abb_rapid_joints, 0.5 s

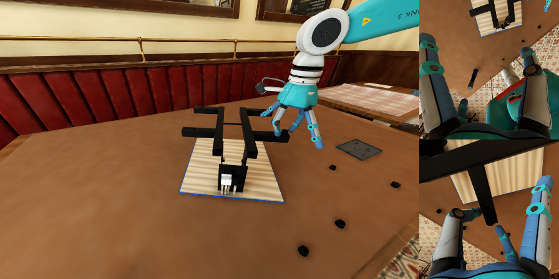R joints 54 80 -68 117 -99 74 -40, 379 -367 932, 0 0 -100, 0 -100 0, 37, tips 0 -25 124, 92 0 112, 0 25 124, -92 0 112. L joints 113 18 -61 79 -70 104 0, 349 -63 1249, 0 0 -100, 0 -100 0, 126, tips 0 73 123, 96 0 108, 0 -73 123, -96 0 108. Torso joints 516. Base. Head -24 34. Camera 157 -36 1128, 76 -34 -56, -41 -91 0
T_ROB_R: MoveAbsJ [53.5,79.7,-68.1,117.0,-98.8,73.6,-40.0], vmax, fine, tool0;
T_ROB_R: g_MoveTo 36.6;
T_ROB_R: Set_thumb [0.0,-25.3,123.7];
T_ROB_R: Set_index [91.9,0.0,112.3];
T_ROB_R: Set_middle [0.0,24.7,123.5];
T_ROB_R: Set_ring [-91.9,0.0,112.3];
T_ROB_L: MoveAbsJ [113.3,18.0,-60.5,79.2,-69.8,104.3,0.4], vmax, fine, tool0;
T_ROB_L: g_MoveTo 126.1;
T_ROB_L: Set_thumb [0.0,72.6,123.2];
T_ROB_L: Set_index [96.1,0.0,108.4];
T_ROB_L: Set_middle [0.0,-72.8,123.1];
T_ROB_L: Set_ring [-96.1,0.0,108.4];
Set_torso [515.5];
Set_base [0.0,0.0,0.0];
Set_head [-24.1,34.0];

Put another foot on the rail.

T_ROB_R: MoveAbsJ [55.6,83.8,-65.7,119.0,-94.1,76.0,-41.8], vmax, fine, tool0;
T_ROB_R: g_MoveTo 37.1;
T_ROB_R: Set_thumb [0.0,-25.4,123.7];
T_ROB_R: Set_index [95.8,0.0,108.4];
T_ROB_R: Set_middle [0.0,24.9,123.5];
T_ROB_R: Set_ring [-95.8,0.0,108.4];
T_ROB_L: Set_thumb [0.0,72.7,123.1];
T_ROB_L: Set_index [95.8,0.0,108.6];
T_ROB_L: Set_ring [-95.8,0.0,108.6];
